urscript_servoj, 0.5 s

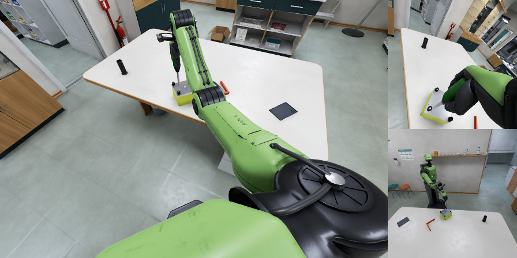R joints 64 3 59 -87 3, 745 -192 1049, -1 1 -100, 100 -9 -1, 28, tips 15 24 124, 24 67 125, 6 67 125, -10 43 55. Torso joints 691. Base. Head -22 56. Camera 117 -27 1435, 52 -21 -83, -38 -93 0
servoj([1.1242, 0.0563, 1.0281, -1.5222, 0.0526])
rq_move(180)
set_thumb([0.015, 0.024, 0.124])
set_index([0.024, 0.067, 0.125])
set_middle([0.006, 0.067, 0.125])
set_ring([-0.010, 0.043, 0.055])
set_torso([0.691])
set_base([0.000, 0.000, 0.0000])
set_head([-0.3855, 0.9772])

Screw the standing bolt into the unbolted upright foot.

servoj([1.1464, 0.0551, 0.9256, -1.4375, 0.0521])
rq_move(220)
set_thumb([0.018, 0.056, 0.112])
set_index([0.021, 0.051, 0.119])
set_middle([0.006, 0.051, 0.119])
set_base([0.000, 0.000, 0.0007])
set_head([-0.3847, 0.9745])
